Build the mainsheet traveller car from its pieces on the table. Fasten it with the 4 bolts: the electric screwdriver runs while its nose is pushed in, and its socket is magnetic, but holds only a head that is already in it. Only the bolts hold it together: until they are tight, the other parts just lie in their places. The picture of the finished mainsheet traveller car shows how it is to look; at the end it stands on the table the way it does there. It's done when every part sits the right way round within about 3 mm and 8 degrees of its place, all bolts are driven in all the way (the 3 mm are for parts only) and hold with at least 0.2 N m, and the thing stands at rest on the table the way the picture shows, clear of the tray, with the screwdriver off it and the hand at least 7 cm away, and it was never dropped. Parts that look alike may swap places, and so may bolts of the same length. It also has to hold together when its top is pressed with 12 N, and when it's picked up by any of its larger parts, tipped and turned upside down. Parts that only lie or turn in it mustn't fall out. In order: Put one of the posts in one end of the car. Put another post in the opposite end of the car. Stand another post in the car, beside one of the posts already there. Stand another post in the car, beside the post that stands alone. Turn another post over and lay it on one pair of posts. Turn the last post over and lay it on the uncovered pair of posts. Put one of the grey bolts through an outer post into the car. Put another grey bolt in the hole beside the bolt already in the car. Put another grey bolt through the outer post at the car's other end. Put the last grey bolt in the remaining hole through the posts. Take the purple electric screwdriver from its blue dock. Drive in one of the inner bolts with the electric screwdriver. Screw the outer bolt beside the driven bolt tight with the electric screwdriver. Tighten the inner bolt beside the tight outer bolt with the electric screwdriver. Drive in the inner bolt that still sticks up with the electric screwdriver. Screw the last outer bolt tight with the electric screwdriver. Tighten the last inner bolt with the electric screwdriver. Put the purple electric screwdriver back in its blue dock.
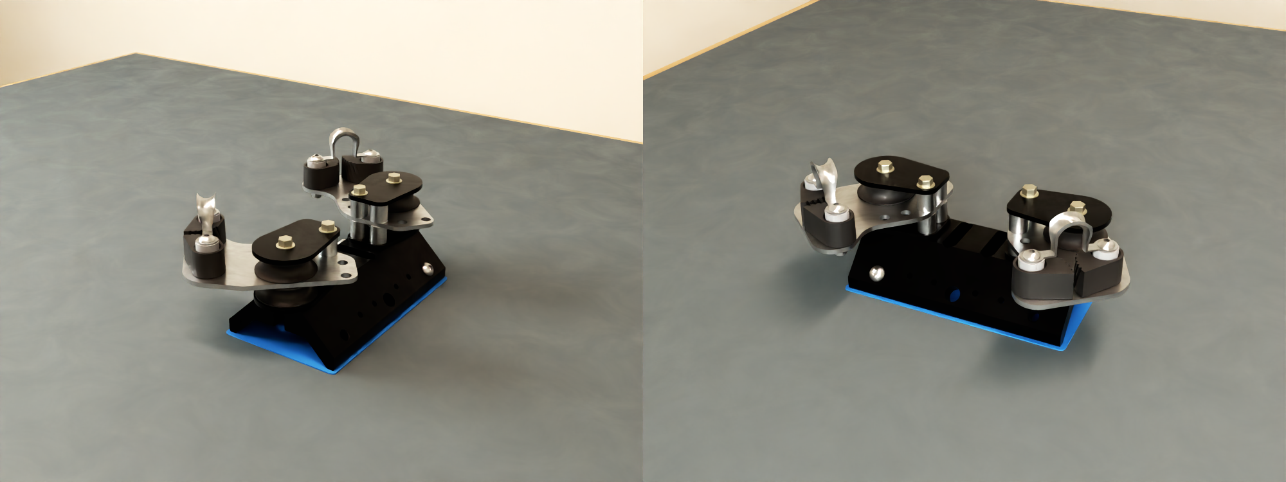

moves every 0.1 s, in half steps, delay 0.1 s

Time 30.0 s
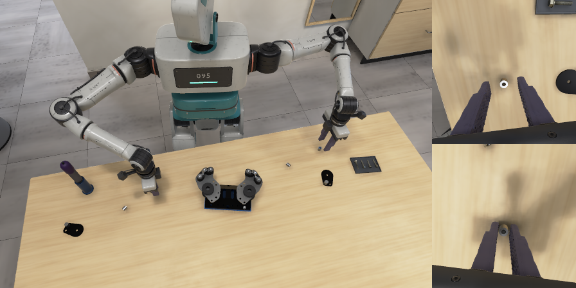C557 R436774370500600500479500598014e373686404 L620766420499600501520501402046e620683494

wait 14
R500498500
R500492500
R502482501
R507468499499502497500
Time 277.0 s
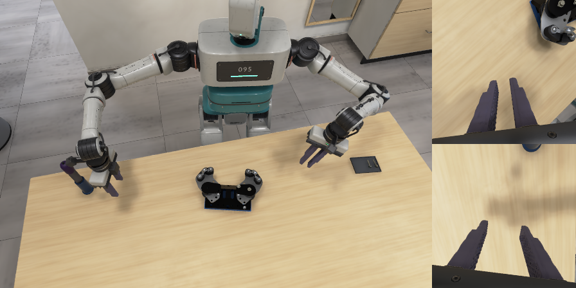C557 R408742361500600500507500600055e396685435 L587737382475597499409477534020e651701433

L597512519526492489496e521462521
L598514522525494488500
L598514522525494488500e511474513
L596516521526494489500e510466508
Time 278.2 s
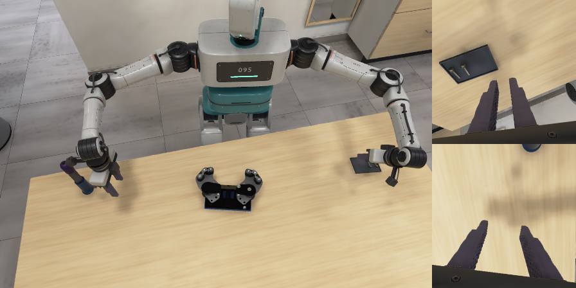C557 R408742361500600500507500600055e396685435 L651751395494585553401488507019e654686434

L567556512520498484500
L550554509514500487500
L531550506509500491500
L517540502506500494500
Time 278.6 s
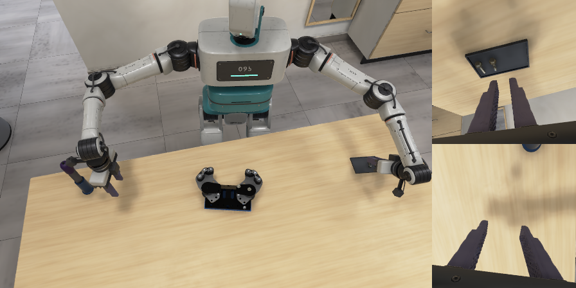C557 R408742361500600500507500600055e396685435 L666762399500576565400497503019e647692425

L505526498
L501516498
L500508500498502499500
hold
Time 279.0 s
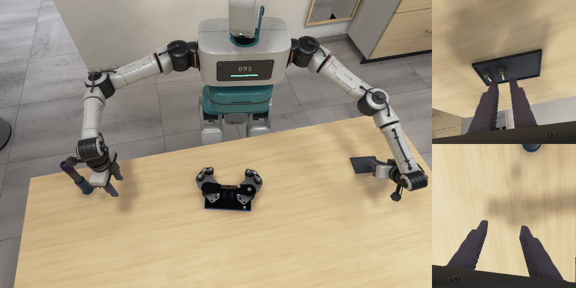C557 R408742361500600500507500600055e396685435 L668768399502574567400500503019e643696421

hold
hold
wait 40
L500502500
L500504500
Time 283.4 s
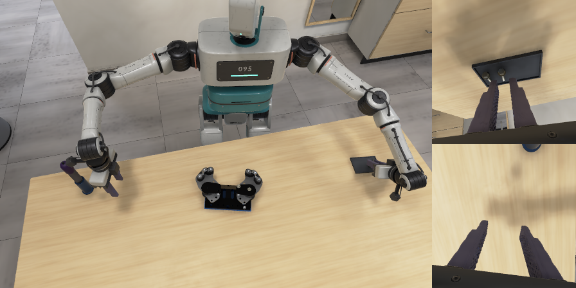C557 R408742361500600500507500600055e396685435 L668769399502574567400500503019e644696422

L498506499
L498508499
L500510500
L501510498
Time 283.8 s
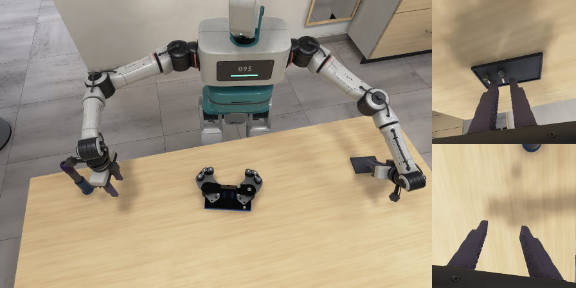C557 R408742361500600500507500600055e396685435 L668770399502574567400500503019e643696421

L499510497
L500512500
L500512500
L500510500
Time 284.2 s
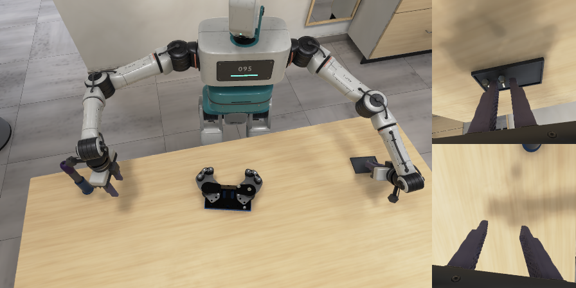C557 R408742361500600500507500600055e396685435 L668772399502574567400500503019e642698420

L500510500
L500510500
L500500500
hold
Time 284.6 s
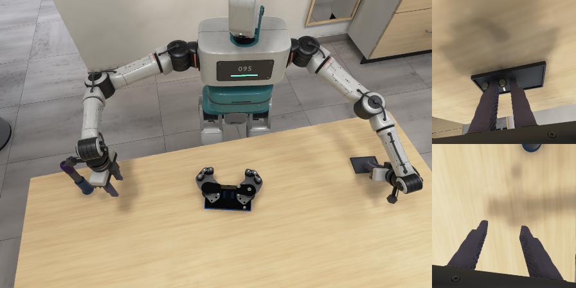C557 R407742361500600500507500600055e396685435 L668774399502574567400500503019e640699419

hold
hold
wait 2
L501500498500500500481
hold
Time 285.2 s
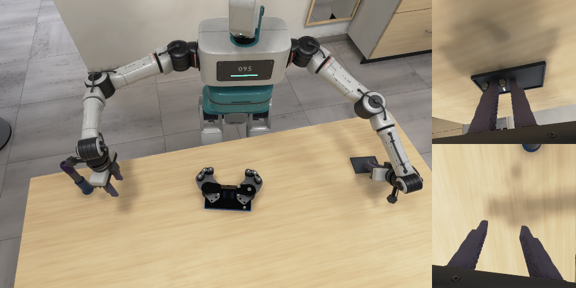C557 R408742361500600500507500600055e396685435 L668774399502574567400500503019e641699420

hold
hold
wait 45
L500498500
L499490502
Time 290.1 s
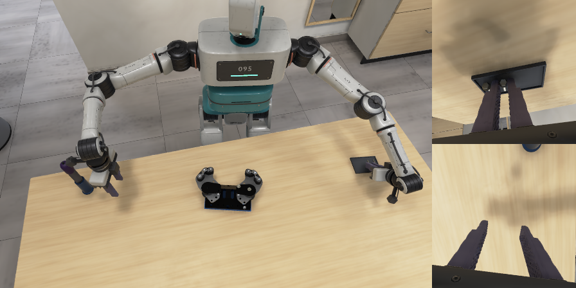C557 R408742361500600500507500600055e396685435 L668774399502574567400500503013e641699419

L496478503
L489464503498500504500
L477454508496502507500
L456448514493504512500
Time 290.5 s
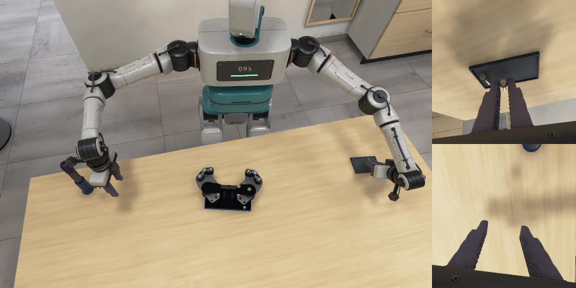C557 R408742361500600500507500600055e396685435 L666768399502575566400499504013e644696423

L437446520490506518500e547462560
L422446521488506521500
L412450518487506523500
L410454514487506523500
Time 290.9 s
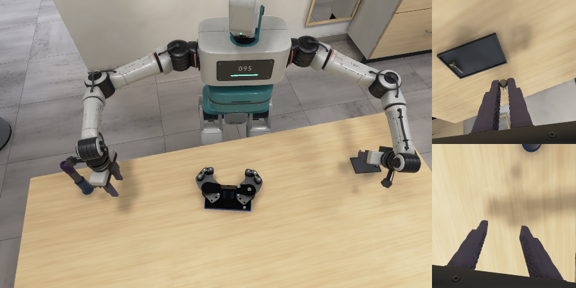C557 R408742361500600500507500600055e396685435 L651756403496581559401487510013e655688436

L409458512486508522500
L408464509485508524500
L408466506485508524500
L403468502484508521500e505486512
